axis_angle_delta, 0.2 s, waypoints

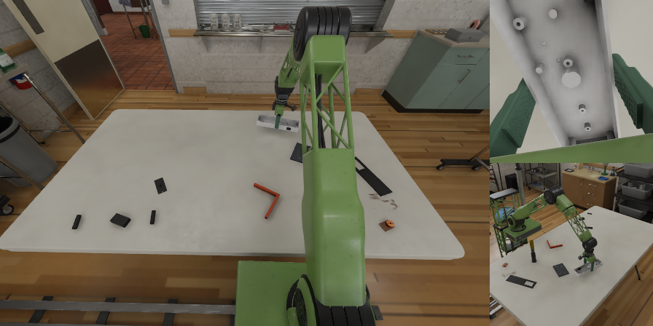R 976 26 64, 1 1 -100, -97 23 0, 76. Base. Head 2 48. Camera 19 198 746, 67 2 -74, 3 -100 0

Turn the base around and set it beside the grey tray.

position: 0.0 0.0 0.1; rotation: -0.94 -0.35 0.03 0.1; gripper: 6.9
base: 0.0 2.4 -4.6
